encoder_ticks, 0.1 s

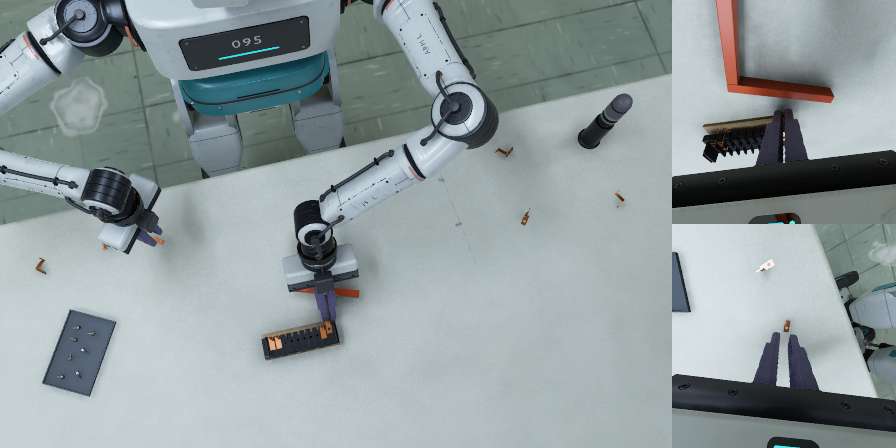R joints 70 68 -77 133 81 -91 9, 326 -261 69, 0 0 -100, -82 58 0, 14. L joints 97 13 -121 96 64 -59 -85, 543 42 21, 46 -1 -89, 0 100 -1, 4. Torso joints 303. Base. Camera 727 7 1278, -27 7 -96, 22 97 1
2847,2826,1169,3563,2967,1017,2153,14,3157,2201,674,3137,2772,1379,1083,4,303,0,0,2048

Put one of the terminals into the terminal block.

2846,2826,1169,3563,2967,1017,2153,14,3163,2202,680,3140,2792,1372,1070,7,303,0,0,2048
